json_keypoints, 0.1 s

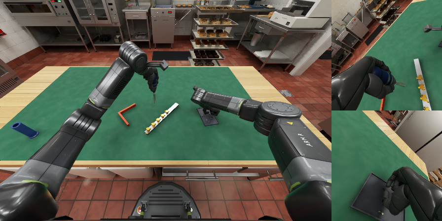R 575 -295 10, 1 -9 -100, 16 -98 9, 1, tips 18 35 106, 18 59 108, 6 43 74, -10 40 66, -21 39 60. L 579 66 232, 0 0 -100, -97 26 0, 25, tips 16 -26 124, 24 -66 125, 7 -66 125, -10 -43 56, -22 -42 50. Base. Head 0 46. Camera 107 -1 590, 65 0 -76, 0 -100 0
{"right": {"points": [573.6, -283.9, 129.6, 573.2, -284.7, 9.1, 576.6, -305.7, 11.2], "thumb": [17.6, 34.7, 106.0], "index": [18.4, 59.1, 107.9], "middle": [6.5, 43.3, 74.1], "ring": [-9.7, 40.3, 65.9], "little": [-21.3, 38.7, 59.7]}, "left": {"points": [579.1, 65.6, 351.5, 557.5, 71.6, 231.5, 600.9, 60.0, 231.5], "thumb": [16.4, -26.0, 124.5], "index": [24.0, -66.4, 125.3], "middle": [6.9, -65.5, 125.1], "ring": [-10.2, -43.4, 56.0], "little": [-22.2, -41.8, 50.4]}, "base": [0.0, 0.0, 0.000], "head": [0.000, 0.797]}

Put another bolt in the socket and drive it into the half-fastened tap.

{"right": {"points": [575.0, -284.3, 124.3, 574.6, -285.1, 3.8, 578.0, -306.2, 5.9], "thumb": [17.2, 34.6, 105.1], "index": [18.3, 59.2, 107.7], "middle": [6.5, 43.2, 74.0], "ring": [-9.7, 40.3, 66.2], "little": [-21.1, 38.8, 59.5]}, "left": {"points": [579.1, 65.7, 352.4, 564.7, 69.7, 232.4, 593.6, 61.9, 232.4], "thumb": [19.5, -60.1, 111.4], "index": [21.2, -48.5, 119.3], "middle": [5.5, -50.9, 118.7], "ring": [-10.7, -42.8, 55.6], "little": [-21.9, -41.8, 50.3]}}
